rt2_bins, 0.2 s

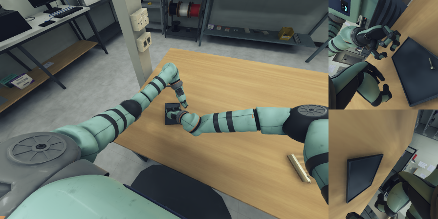R 480 154 66, 88 29 -37, -39 88 -25, 4, tips 15 27 90, 15 51 92, 6 37 62. L 535 108 42, 14 -28 -95, 75 66 -9, 4, tips 15 -28 91, 15 -52 92, 6 -37 62. Base. Head 23 48. Camera 140 32 580, 50 26 -83, 39 -92 -6

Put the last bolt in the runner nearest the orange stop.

0 128 128 128 128 128 128 243 128 128 128 128 128 128 128 128 128 126 138 130 138 141 147 242 128 128 128 128 128 128 128 128 128 128 128 128 128 128
